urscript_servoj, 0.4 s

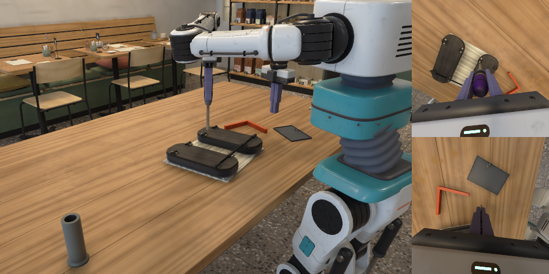R joints 72 22 -81 99 74 -94 -20, 429 -50 127, 0 1 -100, -100 -8 0, 2. L joints 83 37 -79 87 84 -97 -71, 521 205 205, 0 1 -100, 87 -50 0, 32. Torso joints 391. Base. Camera -483 880 565, 76 -51 -40, -55 -83 0
servoj([1.2544, 0.3781, -1.4104, 1.7199, 1.2904, -1.6408, -0.3502]) # right
rq_move(252) # right
servoj([1.4557, 0.6480, -1.3755, 1.5132, 1.4595, -1.6963, -1.2400]) # left
rq_move(191) # left
set_torso([0.391])
set_base([0.000, 0.000, 0.0000])

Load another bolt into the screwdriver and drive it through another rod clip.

servoj([1.3463, 0.1547, -1.5482, 1.6163, 1.2099, -1.7154, -0.7156]) # right
rq_move(254) # right
servoj([1.4566, 0.6487, -1.3743, 1.5143, 1.4609, -1.6972, -1.2395]) # left
rq_move(255) # left
set_base([0.000, 0.000, 0.0003])
